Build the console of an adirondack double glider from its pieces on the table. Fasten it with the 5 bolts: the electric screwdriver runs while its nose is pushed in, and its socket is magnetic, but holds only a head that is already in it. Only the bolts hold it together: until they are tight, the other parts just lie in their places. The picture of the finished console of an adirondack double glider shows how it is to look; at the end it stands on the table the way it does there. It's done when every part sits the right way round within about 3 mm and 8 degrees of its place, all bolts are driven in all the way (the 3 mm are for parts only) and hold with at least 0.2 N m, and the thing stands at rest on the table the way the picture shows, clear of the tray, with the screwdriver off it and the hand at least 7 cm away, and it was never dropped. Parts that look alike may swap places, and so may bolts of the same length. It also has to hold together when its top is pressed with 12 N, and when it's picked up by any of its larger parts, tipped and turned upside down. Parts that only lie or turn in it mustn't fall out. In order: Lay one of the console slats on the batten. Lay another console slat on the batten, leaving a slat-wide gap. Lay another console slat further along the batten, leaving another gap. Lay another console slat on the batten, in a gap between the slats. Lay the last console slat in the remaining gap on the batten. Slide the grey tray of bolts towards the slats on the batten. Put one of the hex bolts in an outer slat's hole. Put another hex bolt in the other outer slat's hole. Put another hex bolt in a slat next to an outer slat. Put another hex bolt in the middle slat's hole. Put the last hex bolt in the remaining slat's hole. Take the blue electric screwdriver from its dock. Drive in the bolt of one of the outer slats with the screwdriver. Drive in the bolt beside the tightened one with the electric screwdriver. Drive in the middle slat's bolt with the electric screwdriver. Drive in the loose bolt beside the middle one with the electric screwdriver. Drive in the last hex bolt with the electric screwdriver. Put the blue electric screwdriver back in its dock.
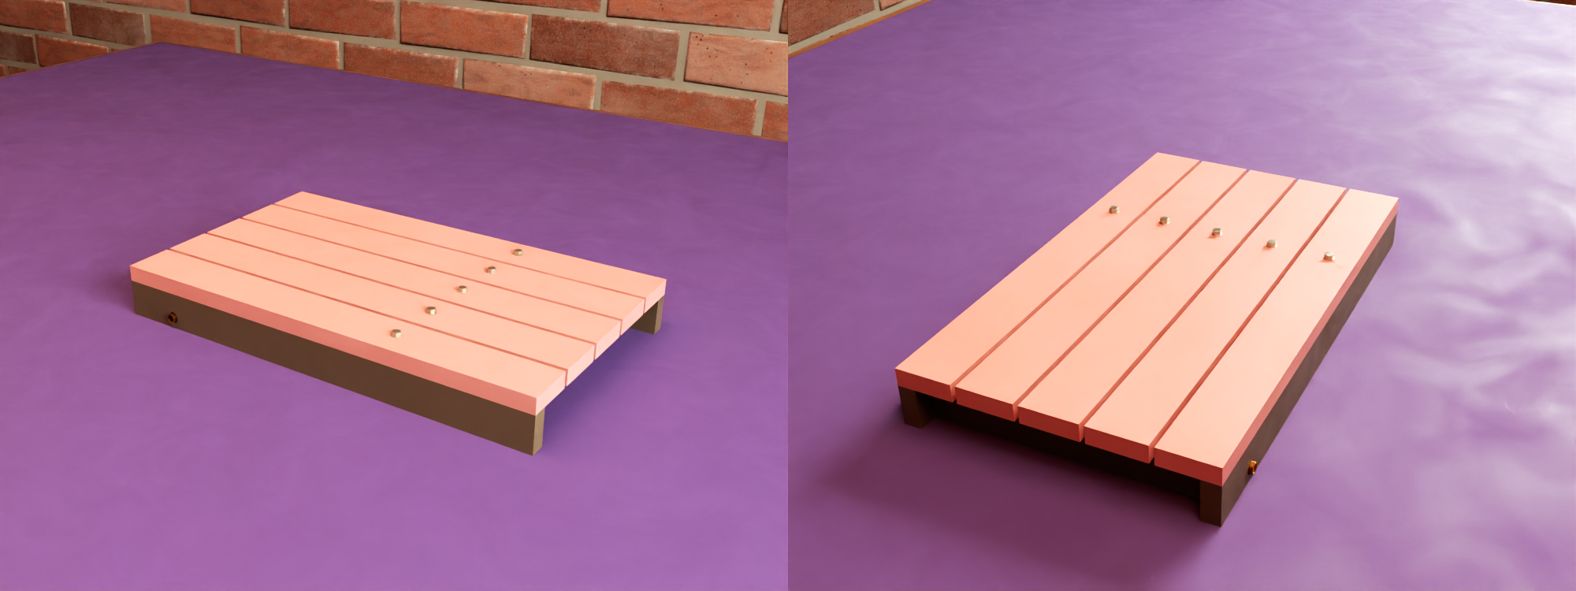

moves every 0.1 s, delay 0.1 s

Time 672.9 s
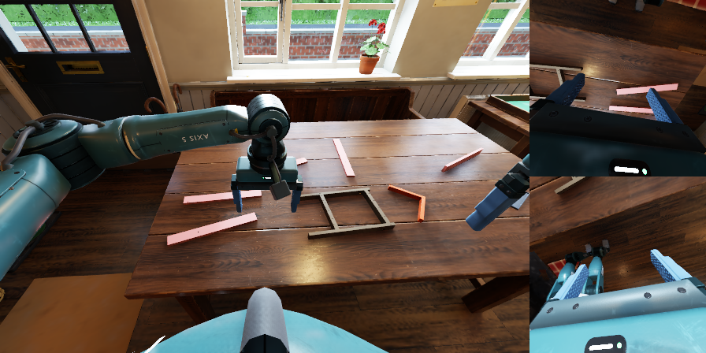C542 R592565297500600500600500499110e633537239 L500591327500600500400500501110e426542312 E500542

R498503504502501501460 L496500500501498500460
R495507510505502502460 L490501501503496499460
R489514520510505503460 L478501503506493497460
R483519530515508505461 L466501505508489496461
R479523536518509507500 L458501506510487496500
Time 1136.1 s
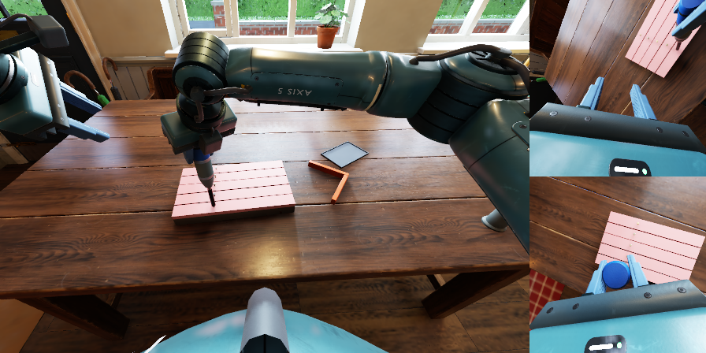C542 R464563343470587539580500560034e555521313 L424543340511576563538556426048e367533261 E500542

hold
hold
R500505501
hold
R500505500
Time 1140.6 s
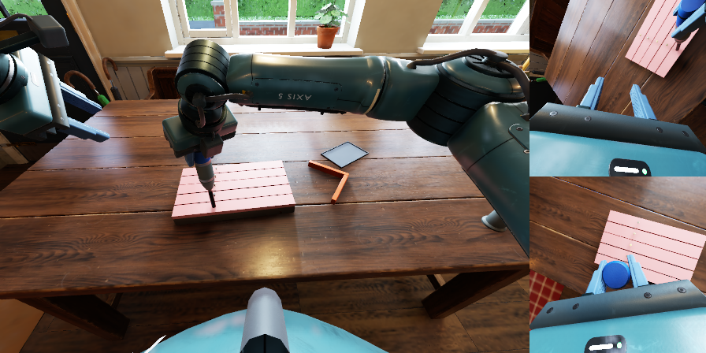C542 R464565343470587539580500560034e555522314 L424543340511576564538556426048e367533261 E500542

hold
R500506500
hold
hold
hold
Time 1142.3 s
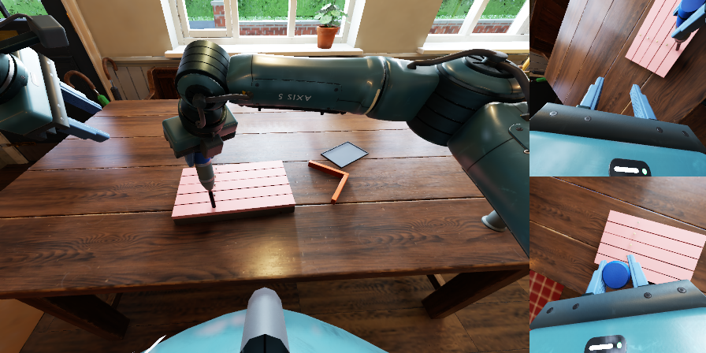C542 R464565343470587539580500560034e555522314 L424543340511576564538556426048e367533261 E500542

hold
hold
hold
hold
Re500497499
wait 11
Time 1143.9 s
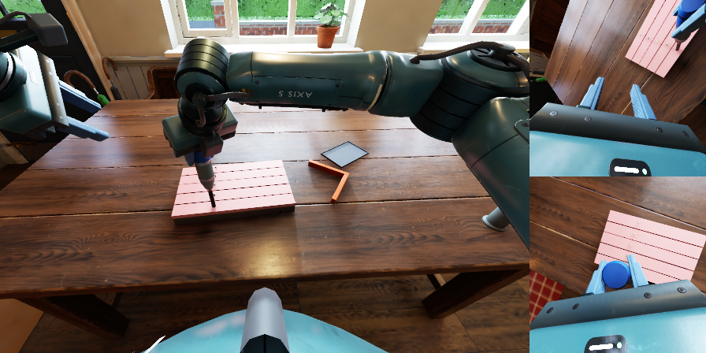C542 R464565343470587539580500560034e555520313 L424543340511576564538556426048e367533261 E500542

hold
hold
R500506501
hold
hold
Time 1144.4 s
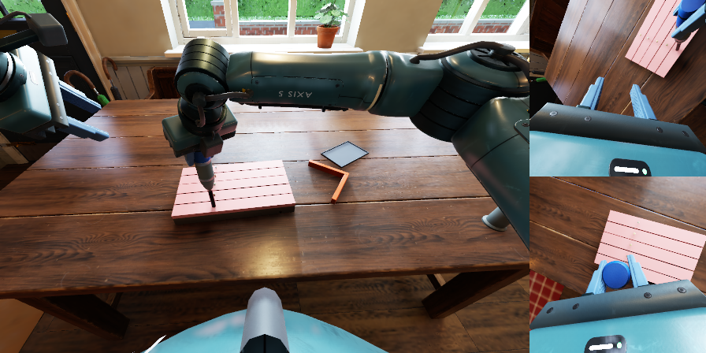C542 R464565343470587539580500560034e555520313 L424543340511576564538556426048e367533261 E500542

hold
hold
hold
hold
hold
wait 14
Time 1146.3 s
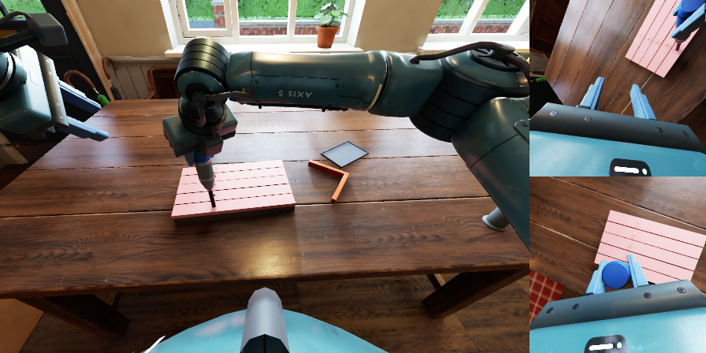C542 R464565343470587539580500560034e555520313 L424543340511576564538556426048e367533261 E500542

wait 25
R499503500
R499499500
R499493501
R500489503
R499487510
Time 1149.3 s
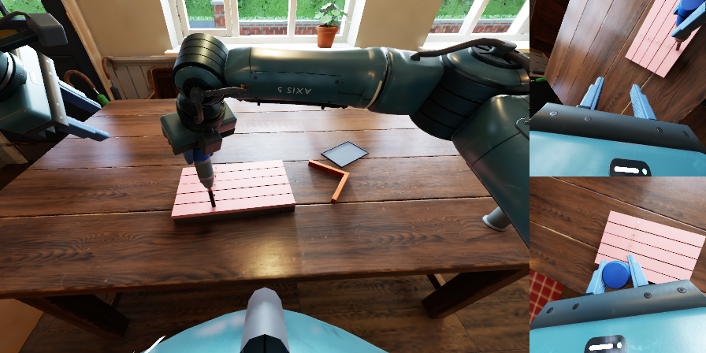C542 R464563343471587539580500560034e554519313 L424543340511577563538556426048e367533261 E500542

R497492517
R497499519
R498502517
R499503511
R499504505
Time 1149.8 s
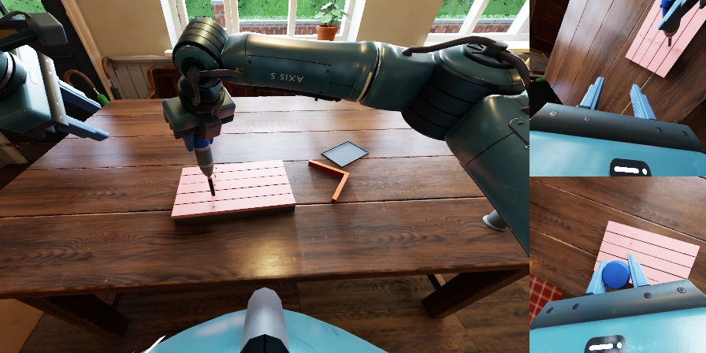C542 R463561352470587539580500560034e552520313 L424543340511576563538556426048e367533261 E500542

R500503501
R500504499
R500505499
hold
hold
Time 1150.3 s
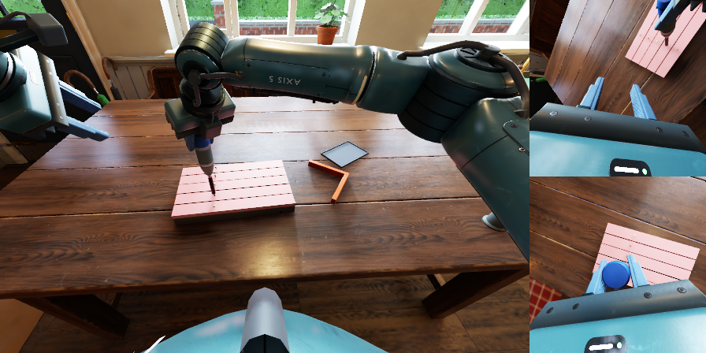C542 R462562352470587540580500560034e551520313 L424543340511576563538556426048e367533261 E500542

hold
hold
hold
R500505499
hold
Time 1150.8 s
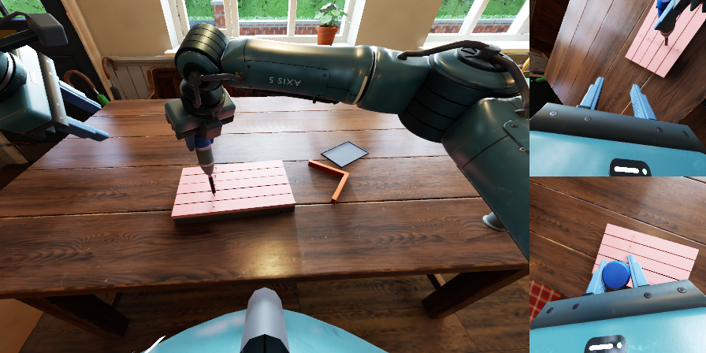C542 R463562353471587540580499560034e551520313 L424543340511576563538556426048e367533261 E500542

R500505500499500501500
R500505500
hold
R500505500
R499504500
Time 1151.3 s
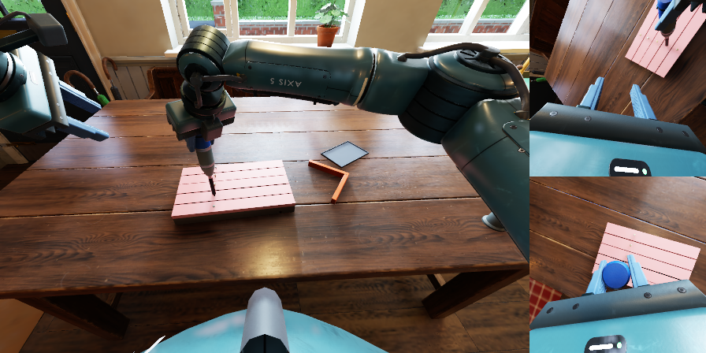C542 R463563353470587539580500560034e552521313 L424543340511576563538556426048e367533261 E500542

R499505500
hold
R500505500
R500505500
hold
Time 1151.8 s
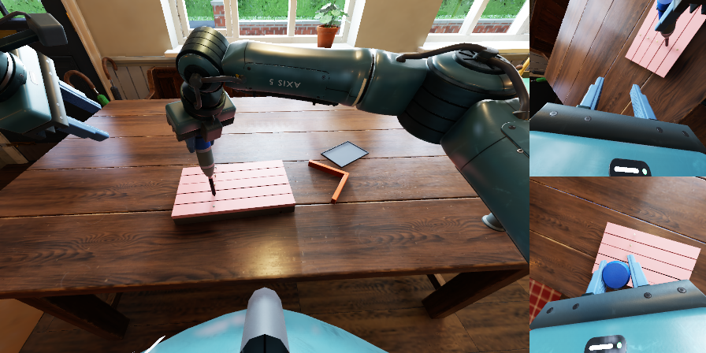C542 R462563353470587540580500560034e552521313 L424543340511576564538556426048e367533261 E500542

R500505500
hold
R500506500
hold
hold
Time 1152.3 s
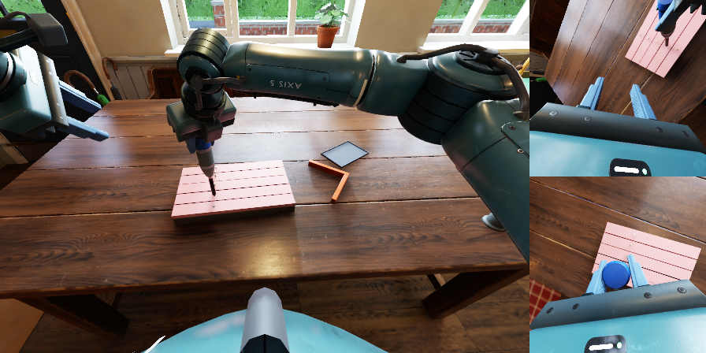C542 R463564353470587540580500560034e552521313 L424543340511576564538556426048e367533261 E500542

hold
hold
hold
hold
hold
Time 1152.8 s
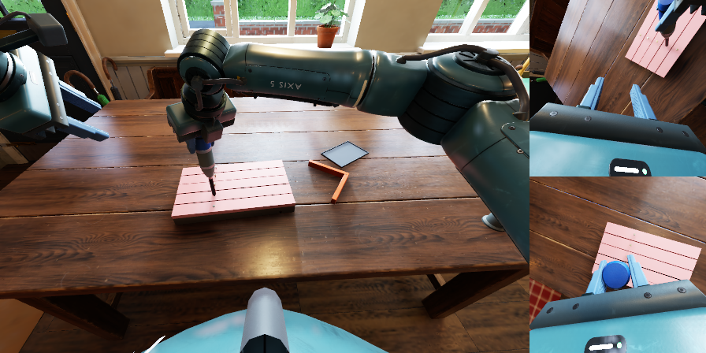C542 R463564353470587540580500560034e552521313 L424543340511576563538556426048e367533261 E500542

hold
hold
R499505500
R499506500
hold
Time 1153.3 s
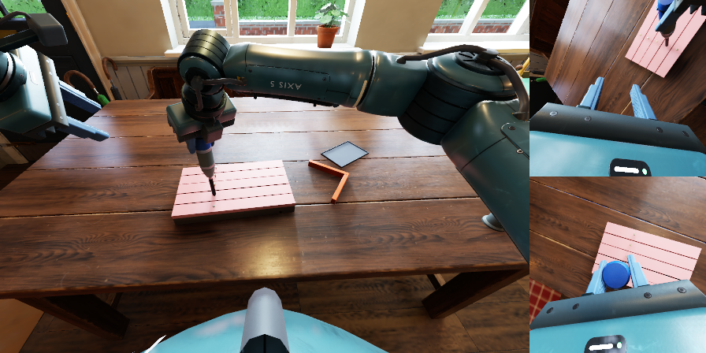C542 R462564353470587540580500560034e552521313 L424543340511576564538556426048e367533261 E500542

hold
hold
R500505500
hold
R500506500
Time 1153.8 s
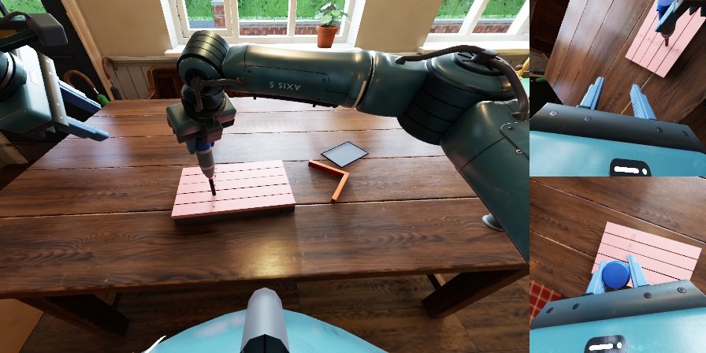C542 R463564353470587540580500560034e552521313 L424543340511576564538556426048e367533261 E500542

hold
hold
hold
hold
hold
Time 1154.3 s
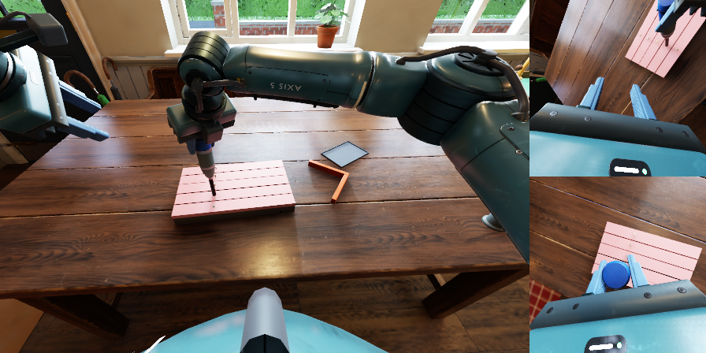C542 R463564352470587540580500560034e552522314 L424543340511576564538556426048e367533261 E500542

hold
R499506500
hold
hold
hold
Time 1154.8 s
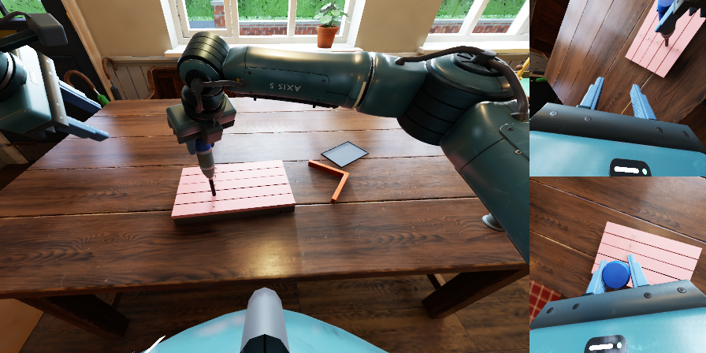C542 R462564353470587540580500560034e552522314 L424543340511576564538556426048e367533261 E500542

hold
hold
R500506500
hold
hold
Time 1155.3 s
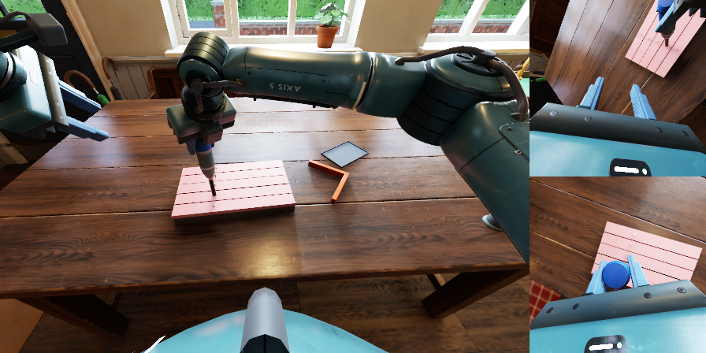C542 R463565352470587540580500560034e552522314 L424543340511576564538556426048e367533261 E500542

hold
hold
hold
hold
hold
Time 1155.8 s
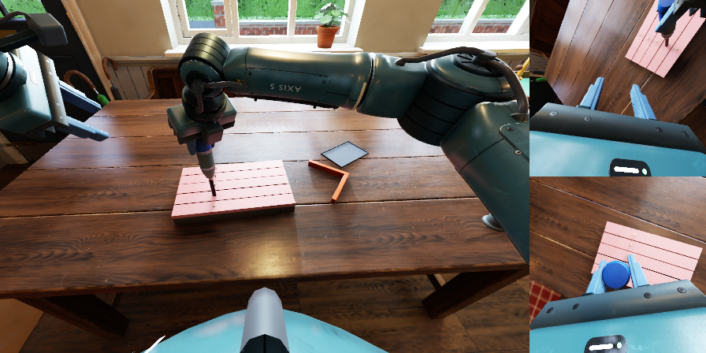C542 R463565353470587540580500560034e552522314 L424543340511576564538556426048e367533261 E500542

R499506500
hold
hold
hold
hold
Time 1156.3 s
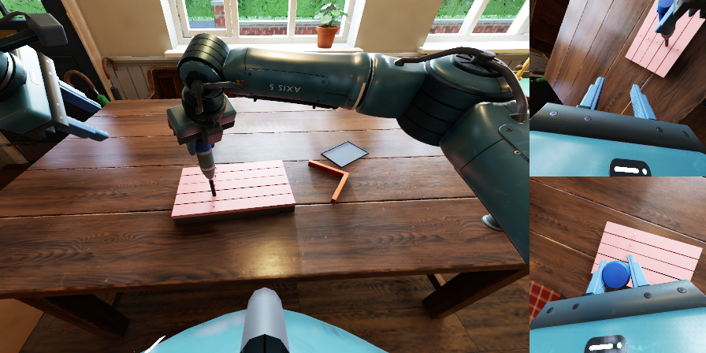C542 R462565353470587540580500560034e552522314 L424543340511576564538556426048e367533261 E500542

R500506500
hold
hold
hold
hold
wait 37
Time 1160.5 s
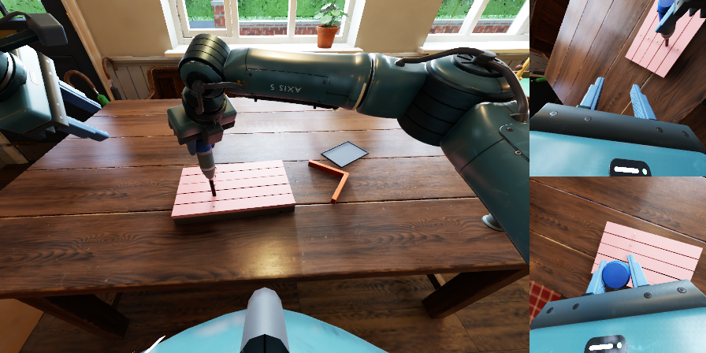C542 R463565353470587540580500560034e552522314 L424543340511576564538556426048e367533261 E500542

hold
hold
hold
hold
hold
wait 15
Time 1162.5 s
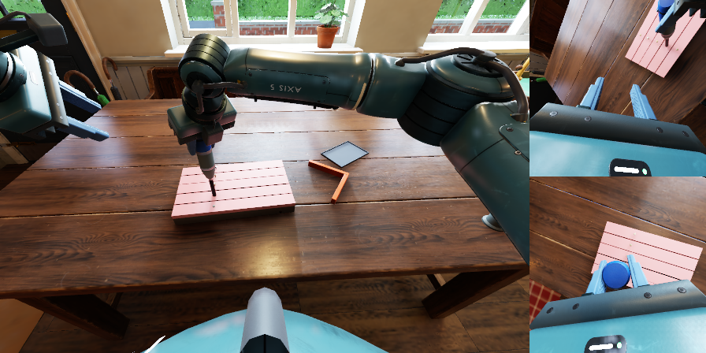C542 R463565353470587540580500560034e552522314 L424543340511576564538556426048e367533261 E500542

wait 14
R499501500
R499496500
R499491501
R499487502
R498485509
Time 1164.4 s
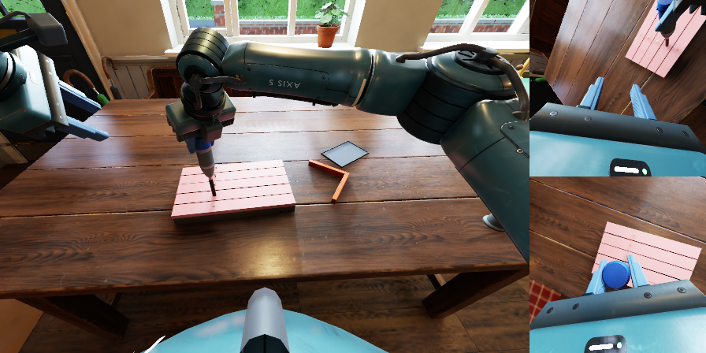C542 R462561353470587539580500560034e551520313 L424543340511577563538556426048e367533261 E500542

R498493517
R498498521
R498500518
R499502511
R500505503
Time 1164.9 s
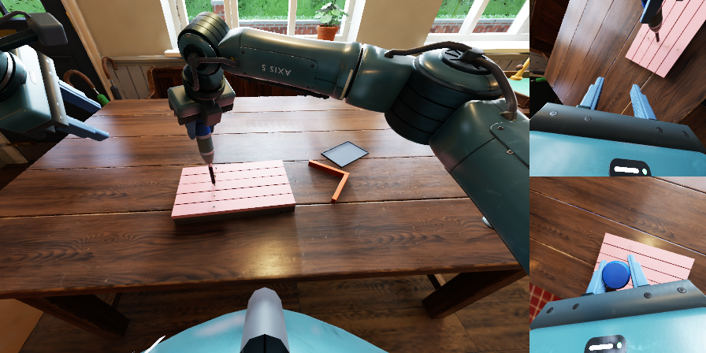C542 R461560362470587539580500561034e547521313 L424543340511576563538556426048e367533261 E500542

R501505501
R501504500
hold
R500501500
hold
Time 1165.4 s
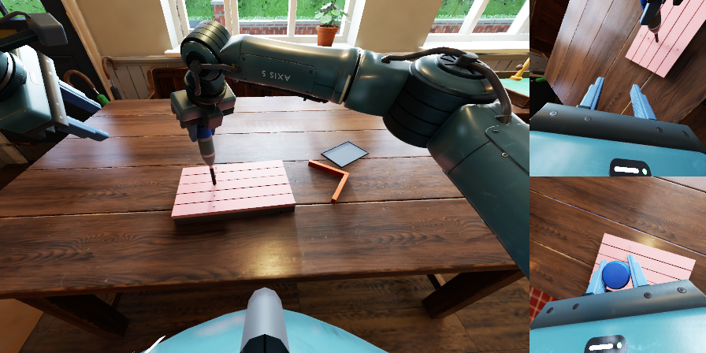C542 R461562362470587539580500560034e547522313 L424543340511576563538556426048e367533261 E500542

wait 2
R500502500
R500503500
R500504500
R500504500
R500505500
hold
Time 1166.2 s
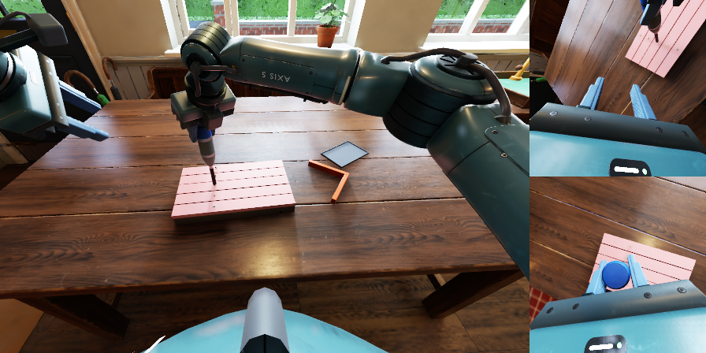C542 R461563362470587539580500560034e548522313 L424543340511576563538556426048e367533261 E500542

hold
R500505501
hold
hold
R500505500
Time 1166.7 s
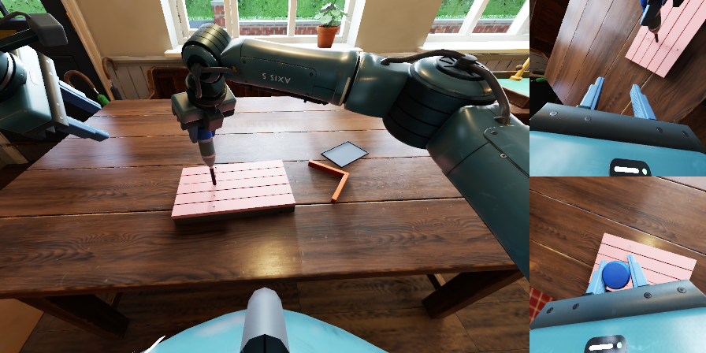C542 R461563362470587539580500560034e548523313 L424543340511576564538556426048e367533261 E500542

hold
hold
R500505501
R500506501
hold
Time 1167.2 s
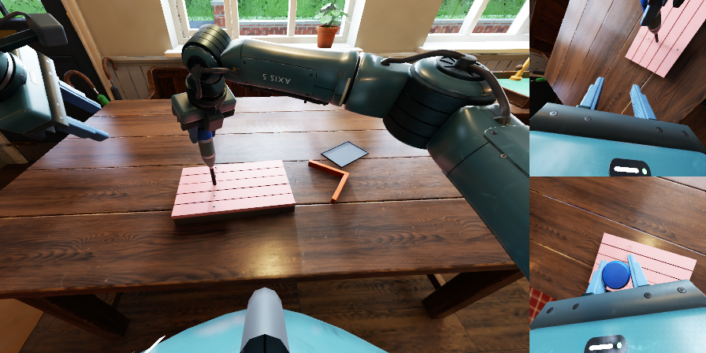C542 R462563362470587539580500560034e548523313 L424543340511576564538556426048e367533261 E500542

hold
hold
hold
hold
hold
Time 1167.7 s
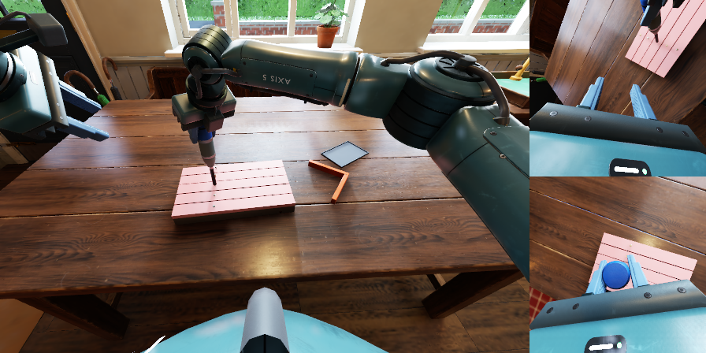C542 R461564362470587539580500560034e548523313 L424543340511576564538556426048e367533261 E500542

hold
hold
hold
R499505500
hold
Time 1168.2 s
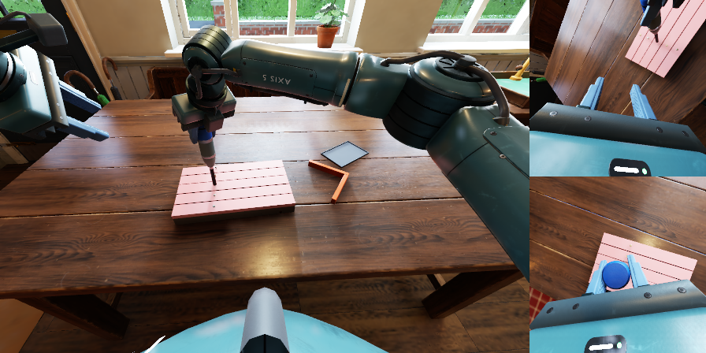C542 R461564362470587539580500560034e548523313 L424543340511576564538556426048e367533261 E500542

R500505500
R500505501
hold
hold
R500506500
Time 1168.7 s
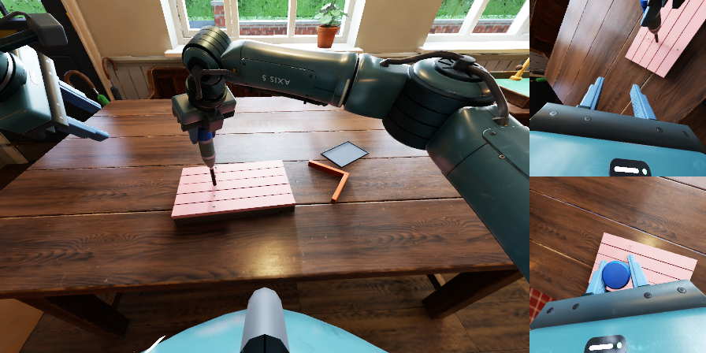C542 R461564362470587539580500560034e548523314 L424543340511576564538556426048e367533261 E500542

hold
hold
hold
hold
hold
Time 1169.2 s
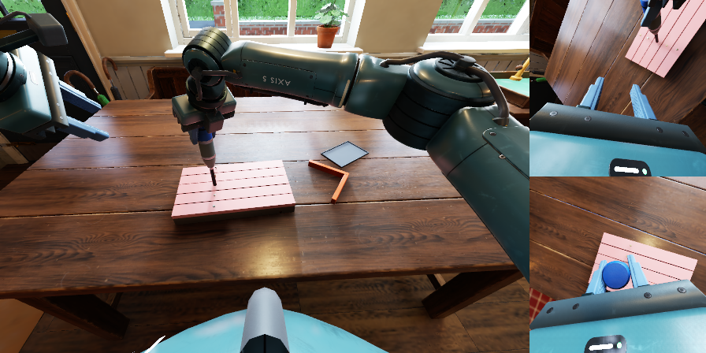C542 R461564362470587539580500560034e548523314 L424543340511576564538556426048e367533261 E500542

hold
hold
hold
hold
R500506501
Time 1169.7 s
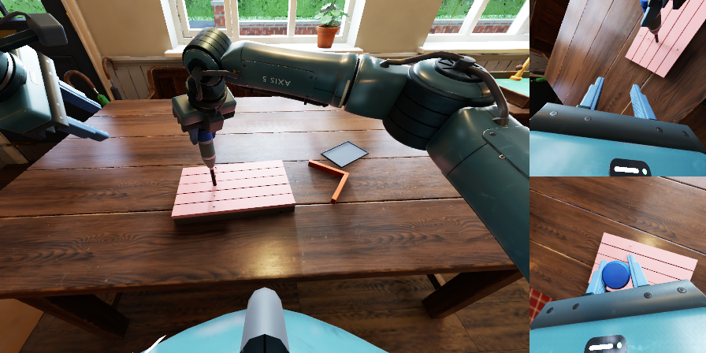C542 R461564362470587539580500560034e548523314 L424543340511576564538556426048e367533261 E500542

hold
hold
R499505500
hold
hold
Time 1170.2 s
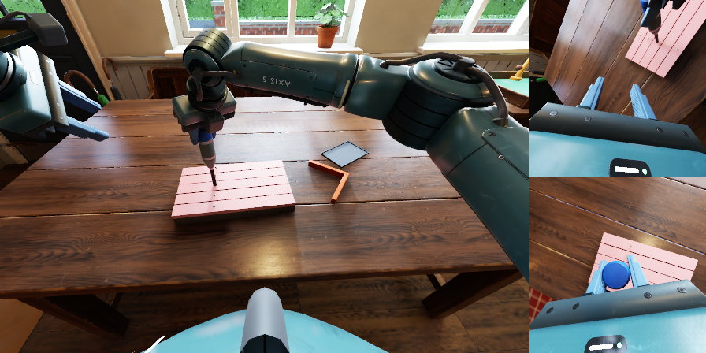C542 R461564362470587539580500560034e548523314 L424543340511576564538556426048e367533261 E500542

R500505501
hold
R500506501
hold
R500505500
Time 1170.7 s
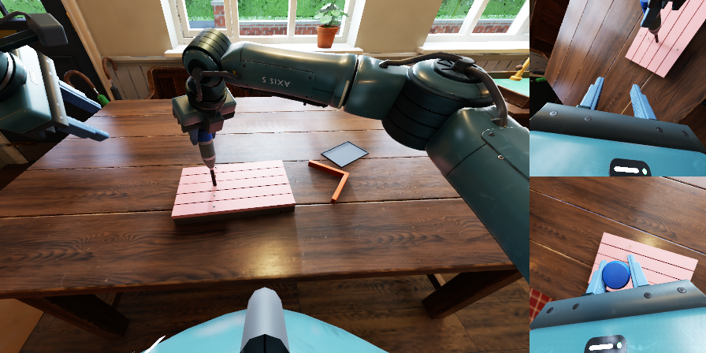C542 R461565362470587539580500560034e548523314 L424543340511576564538556426048e367533261 E500542

hold
hold
hold
R500506501
hold
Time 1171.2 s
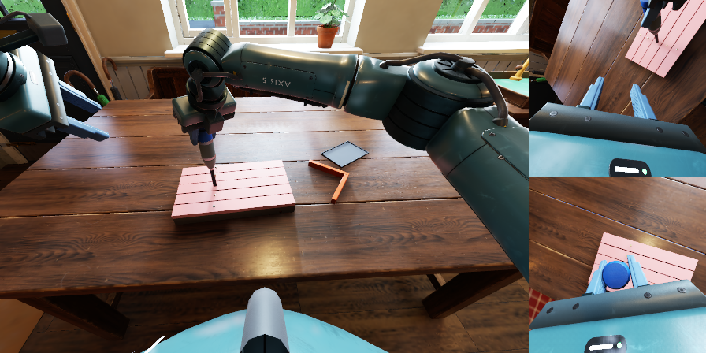C542 R461565362470587539580500560034e548523314 L424543340511576564538556426048e367533261 E500542

hold
hold
hold
hold
hold
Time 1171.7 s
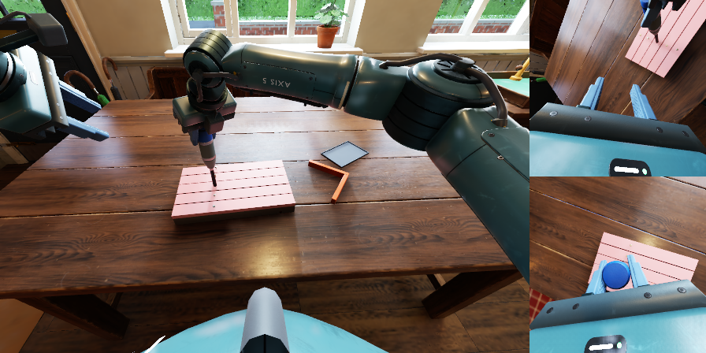C542 R461565362470587539580501560034e548524314 L424543340511576564538556426048e367533261 E500542

hold
hold
R500506501
hold
hold
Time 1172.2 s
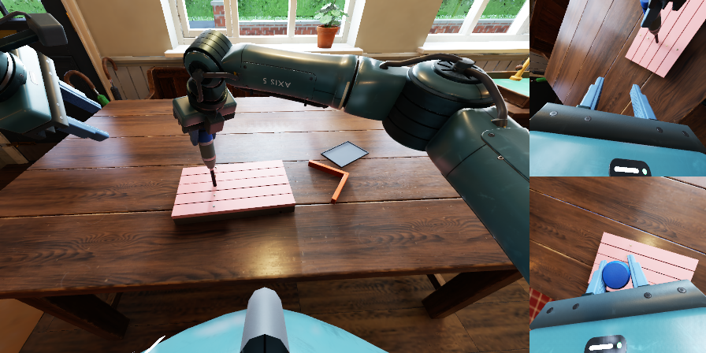C542 R461565362470587539580501560034e548524314 L424543340511576564538556426048e367533261 E500542

hold
hold
hold
hold
Re499497500
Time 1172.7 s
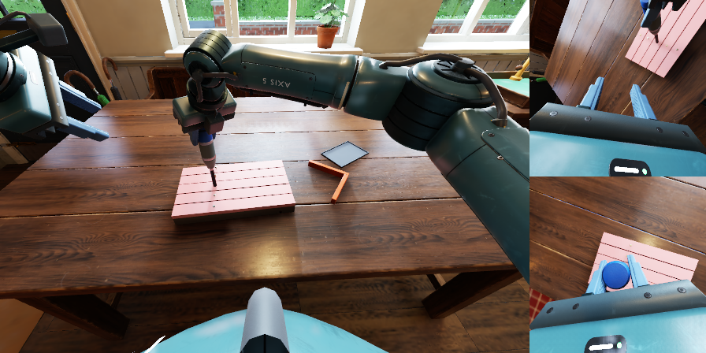C542 R461565362470587539580500560034e548524314 L424543340511576564538556426048e367533261 E500542

hold
hold
hold
hold
hold
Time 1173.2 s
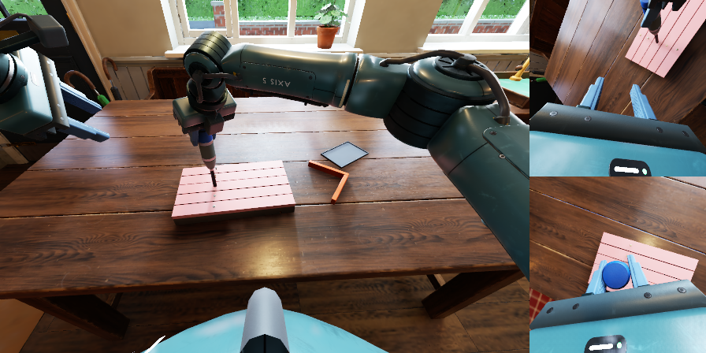C542 R461565362470587539580500560034e548523313 L424543340511576564538556426048e367533261 E500542

hold
hold
hold
hold
hold
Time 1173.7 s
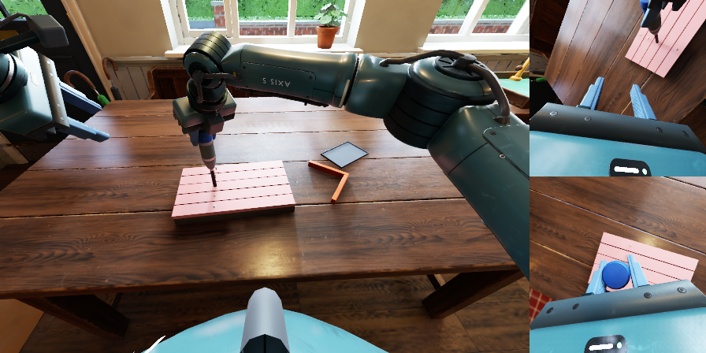C542 R461565362470587539580500560034e548523313 L424543340511576564538556426048e367533261 E500542

hold
hold
hold
hold
hold
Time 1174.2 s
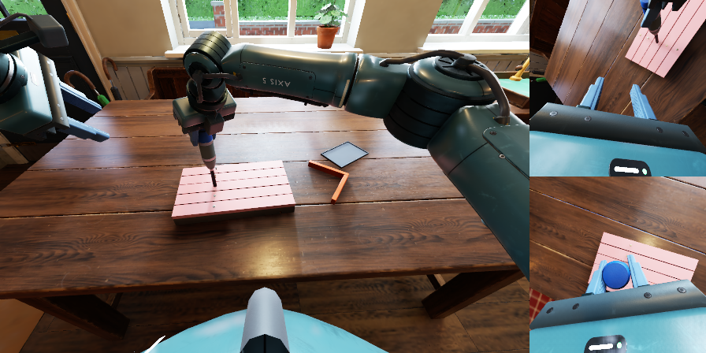C542 R461565362470587539580500560034e548523313 L424543340511576564538556426048e367533261 E500542

hold
hold
hold
hold
hold
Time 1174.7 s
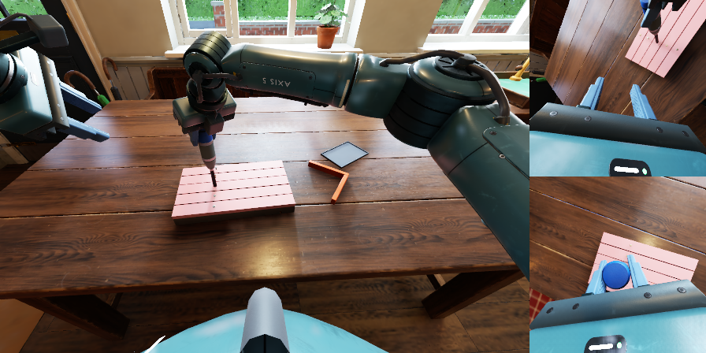C542 R461565362470587539580500560034e548523313 L424543340511576564538556426048e367533261 E500542

hold
hold
hold
hold
hold
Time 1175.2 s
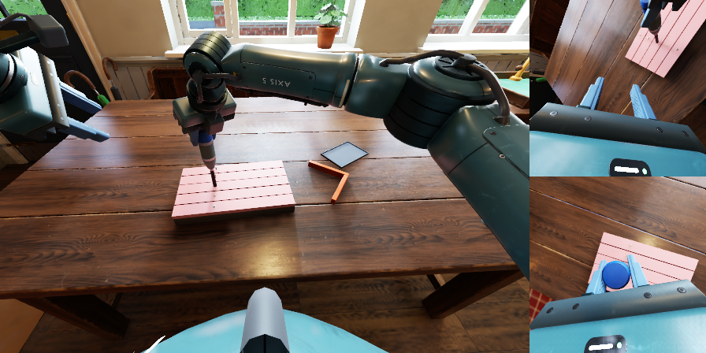C542 R461565362470587539580500560034e548523313 L424543340511576564538556426048e367533261 E500542

hold
hold
hold
hold
hold
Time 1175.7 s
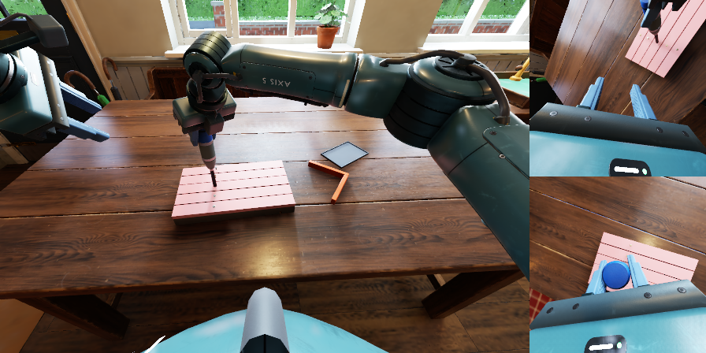C542 R461565362470587539580500560034e548523313 L424543340511576564538556426048e367533261 E500542

hold
hold
hold
hold
hold
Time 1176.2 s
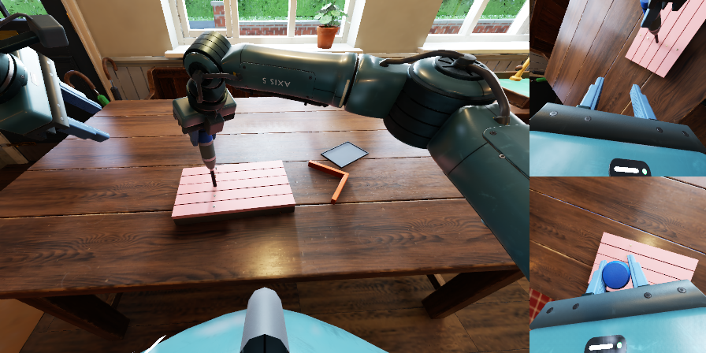C542 R461565362470587539580500560034e548523313 L424543340511576564538556426048e367533261 E500542

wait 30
R500503500
R500498500
R500493500
R500490502
R500485506
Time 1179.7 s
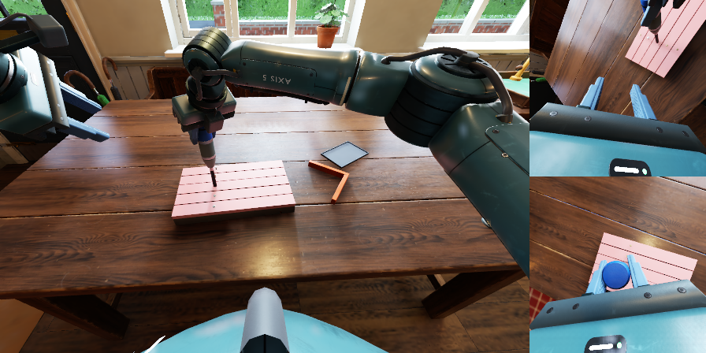C542 R461564362470587539580501560034e547521313 L424543340511577563538556426048e367533261 E500542

R499488514
R498494519
R496500519
R497502514
R498504507
